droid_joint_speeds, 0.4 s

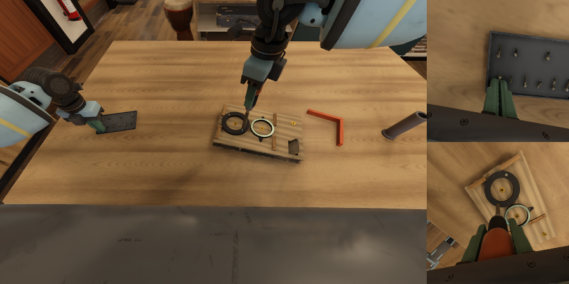R joints 138 27 -101 97 -74 85 8, 513 -101 199, 0 1 -100, 86 -51 0, 37. L joints 84 59 -56 85 72 -90 -155, 536 445 15, 0 0 -100, 8 -100 0, 2. Torso joints 362. Base. Camera 197 1 487, 51 1 -86, 1 -100 0

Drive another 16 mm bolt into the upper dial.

[0.00, 0.00, 0.00, -0.01, 0.00, 0.01, -0.02, 1.00, 0.00, 0.00, 0.00, 0.00, 0.00, 0.00, 0.00, 1.00, 0.000, 0.000, 0.000, 0.000]
